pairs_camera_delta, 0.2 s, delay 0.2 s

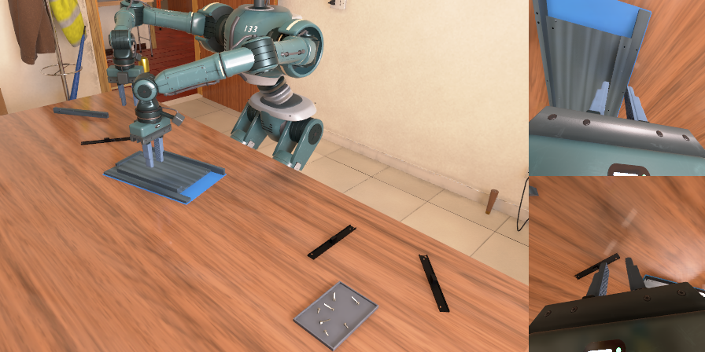R -461 -255 1474, -2 86 50, 100 1 2, 31. L -305 -45 1195, -2 87 49, -49 42 -77, 29. Base. Camera 647, 2 -87 -50

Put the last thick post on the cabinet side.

R: position x=-81 y=-20 z=+47 rotation rx=-0.7 ry=+26.5 rz=+15.1 | L: position x=+0 y=+0 z=+0
